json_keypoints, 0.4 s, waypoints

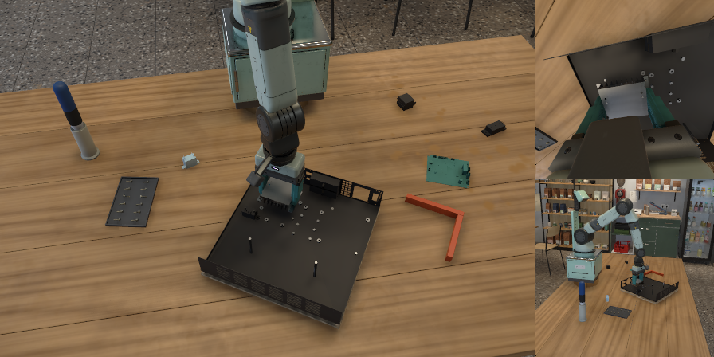R 407 -56 71, -1 -1 -100, 54 84 -1, 70. Camera 1050 -163 892, -64 8 -76, 15 99 -2
{"arm": {"points": [407.4, -55.1, 190.8, 382.3, -93.7, 71.3, 430.9, -18.2, 70.4]}}

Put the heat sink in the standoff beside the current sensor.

{"arm": {"points": [407.8, -53.1, 178.1, 385.4, -88.7, 58.4, 429.7, -18.6, 57.9]}}
